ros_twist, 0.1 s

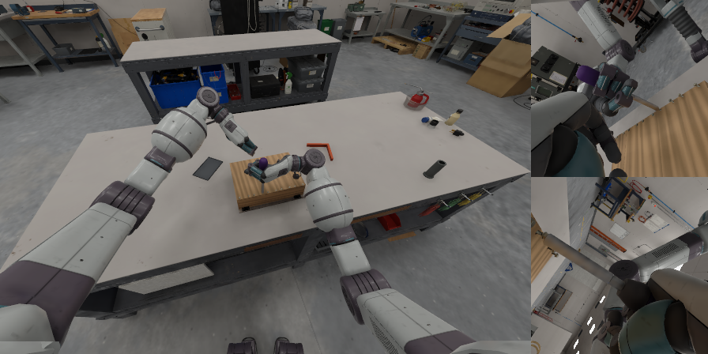R 651 73 230, 45 89 7, -89 44 11, 0, tips 48 77 128, 30 51 81, 7 50 80. L 751 68 194, 16 -43 -89, 77 62 -16, 1, tips 24 -43 133, 27 -74 135, 9 -54 93. Base. Head 0 50. Camera 174 0 713, 64 0 -77, 0 -100 0

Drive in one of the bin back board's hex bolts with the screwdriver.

right_twist: {linear: {x: 0.000, y: 0.001, z: -0.019}, angular: {x: 0.00, y: 0.00, z: 0.00}}
right_gripper: {position: 0.000}
right_thumb: {thumb_x: 0.000, thumb_y: 0.000, thumb_z: 0.000}
right_index: {index_x: 0.000, index_y: 0.000, index_z: 0.000}
right_middle: {middle_x: 0.000, middle_y: 0.000, middle_z: 0.000}
left_twist: {linear: {x: 0.000, y: 0.000, z: 0.000}, angular: {x: 0.00, y: 0.00, z: 0.00}}
left_gripper: {position: 0.001}
left_thumb: {thumb_x: 0.000, thumb_y: 0.000, thumb_z: 0.000}
left_index: {index_x: 0.000, index_y: 0.000, index_z: 0.000}
left_middle: {middle_x: 0.000, middle_y: 0.000, middle_z: 0.000}
cmd_vel: {linear: {x: 0.000, y: 0.000}, angular: {z: 0.00}}
head: {pan: 0.00, tilt: 0.00}
